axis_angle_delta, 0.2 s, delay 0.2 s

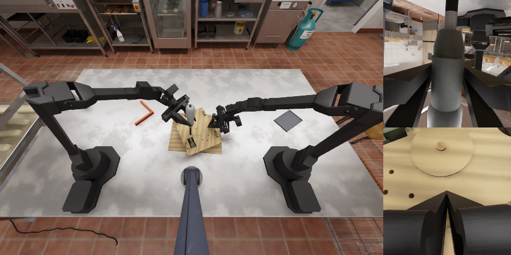R 260 -99 809, -3 58 -82, 100 4 0, 0. L 201 0 956, -63 -76 -18, 77 -64 0, 29. Head 0 60. Camera -93 0 1412, 50 0 -87, 0 -100 0

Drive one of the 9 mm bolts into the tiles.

right position: 0.0 0.0 0.0
left position: 0.0 0.2 -1.2; rotation: -0.36 -0.71 -0.61 0.2; gripper: 1.9
